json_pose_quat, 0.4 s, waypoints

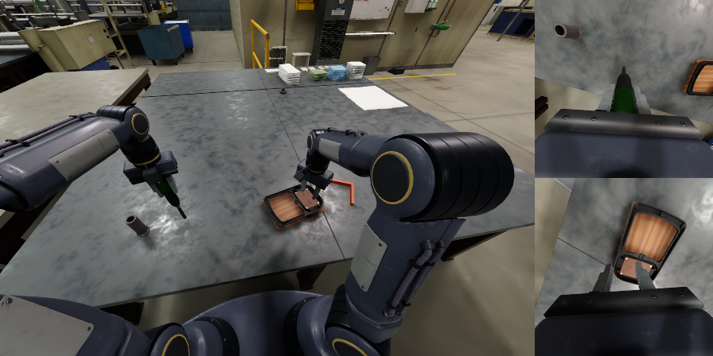R 441 -231 175, 0 0 -100, 77 64 1, 40. L 440 230 272, 0 -1 -100, 24 -97 1, 30. Base. Head -9 46. Camera 52 -12 685, 68 -11 -72, -16 -99 0
{"right": {"position": [0.441, -0.231, 0.175], "rotation": [0.001, 0.425, 0.905, 0.003], "gripper": 0.040}, "left": {"position": [0.440, 0.230, 0.272], "rotation": [0.004, 0.992, 0.123, -0.001], "gripper": 0.030}, "base": [0.000, 0.000, 0.000], "head": [-0.159, 0.803]}

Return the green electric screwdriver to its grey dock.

{"right": {"position": [0.441, -0.230, 0.175]}, "left": {"position": [0.464, 0.363, 0.307], "rotation": [0.004, 0.992, 0.123, 0.000], "gripper": 0.000}}
